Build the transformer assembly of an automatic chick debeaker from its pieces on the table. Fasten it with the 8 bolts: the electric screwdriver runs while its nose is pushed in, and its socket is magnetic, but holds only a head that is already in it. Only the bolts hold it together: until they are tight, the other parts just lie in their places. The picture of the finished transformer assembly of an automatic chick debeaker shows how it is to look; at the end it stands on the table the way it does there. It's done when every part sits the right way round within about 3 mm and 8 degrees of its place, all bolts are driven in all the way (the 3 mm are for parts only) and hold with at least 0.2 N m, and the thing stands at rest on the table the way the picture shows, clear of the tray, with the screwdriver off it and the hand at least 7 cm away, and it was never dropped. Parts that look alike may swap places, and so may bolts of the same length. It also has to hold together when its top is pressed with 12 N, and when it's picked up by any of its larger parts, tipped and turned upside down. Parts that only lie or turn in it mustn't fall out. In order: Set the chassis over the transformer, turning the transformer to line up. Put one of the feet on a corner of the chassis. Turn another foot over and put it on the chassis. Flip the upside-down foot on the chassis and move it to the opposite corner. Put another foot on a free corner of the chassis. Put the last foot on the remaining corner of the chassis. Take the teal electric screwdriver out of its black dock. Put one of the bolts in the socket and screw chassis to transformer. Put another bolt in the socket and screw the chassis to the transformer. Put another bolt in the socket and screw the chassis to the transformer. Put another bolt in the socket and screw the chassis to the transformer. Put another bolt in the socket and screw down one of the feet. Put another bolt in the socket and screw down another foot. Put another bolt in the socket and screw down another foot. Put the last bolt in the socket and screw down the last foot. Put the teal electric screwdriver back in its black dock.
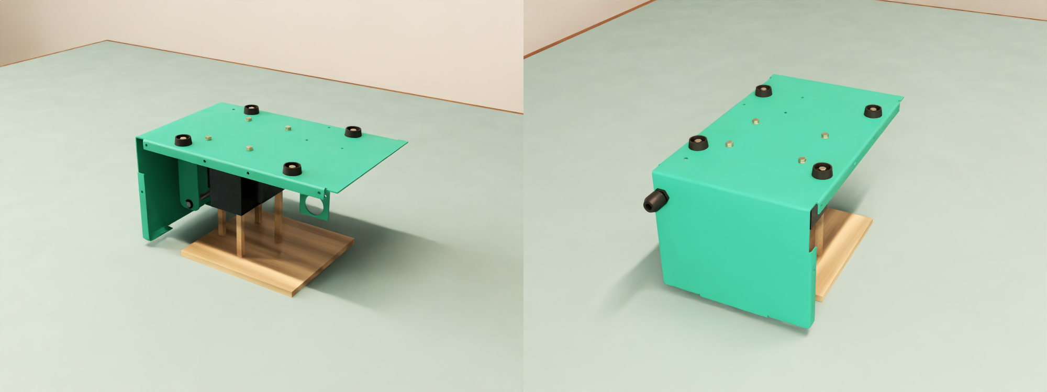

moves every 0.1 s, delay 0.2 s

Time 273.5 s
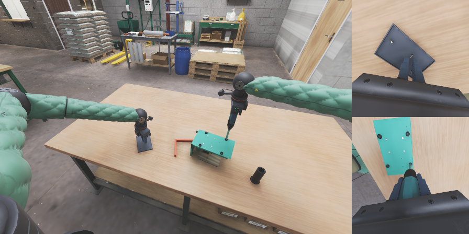C539 R570628396501600499532500595034e656560304 L445688414500600500569500428011e353572350

hold
hold
hold
hold
hold
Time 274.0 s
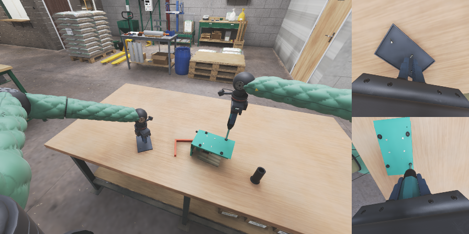C539 R570628396501600499532500595034e656560303 L445688414500600500569500428011e353572350

hold
R501499498 L501499499
R502499498 L501502498
R502499498 L501505498
R501500498 L500507498
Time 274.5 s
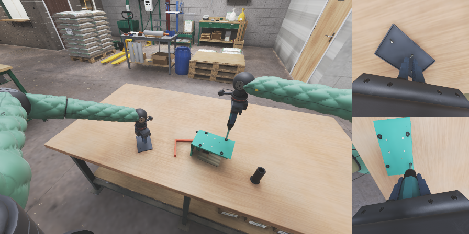C539 R570628396500600500532500595034e657560303 L445688414500600500569500428011e353572350

R501501498 L500507499
R501502498 L501507499
R501502499500501500500 L501505499
R501503499 L501503498
R501503498500500500500
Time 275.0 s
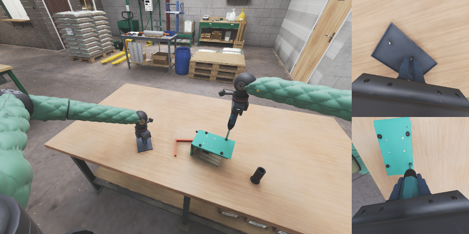C539 R571628396500600500532500595034e657561303 L445693414500600500569500428011e354574351

hold
hold
L501500498500500500497
hold
hold
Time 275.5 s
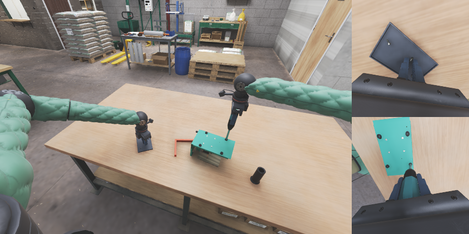C539 R571629396499600500532500595034e657561303 L445693414500600500569501428011e354574351

L500500499500500500497
hold
hold
hold
hold
